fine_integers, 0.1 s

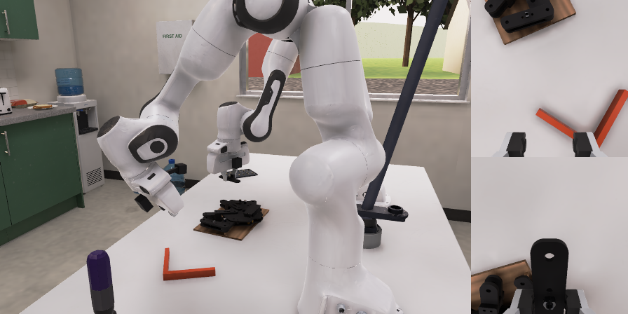R 503 -186 95, 0 0 -100, -41 -91 0, 25. L 506 276 149, -25 -43 -87, -87 50 0, 40. Camera 17 1080 545, 33 -91 -26, -94 -34 -1
50296,-18606,9488,30707,-6581,68,2469,50627,27620,14919,13354,-23105,3574,3983

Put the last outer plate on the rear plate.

47588,-16489,9488,31144,-4015,-67,2026,50614,27634,14926,13356,-23111,3568,3983
